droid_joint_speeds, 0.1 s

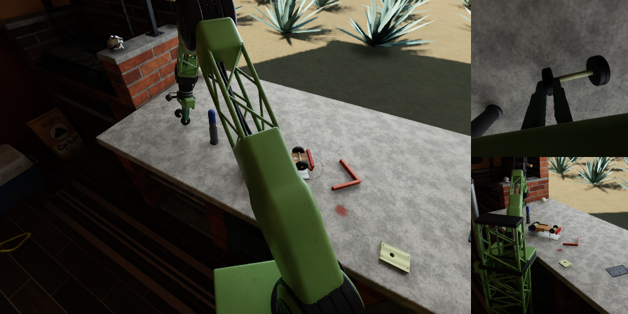R joints -18 53 83 15 48 -109, 929 323 52, -9 17 -98, 89 45 -1, 13. Torso joints 580. Base. Head -8 48. Camera 18 184 739, 66 -9 -74, -14 -99 0

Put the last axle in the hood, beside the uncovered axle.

[0.02, -0.16, 0.07, 0.06, -0.02, 0.01, 1.00, 0.000, 0.000, 0.000, 0.00, 0.00, 0.00]
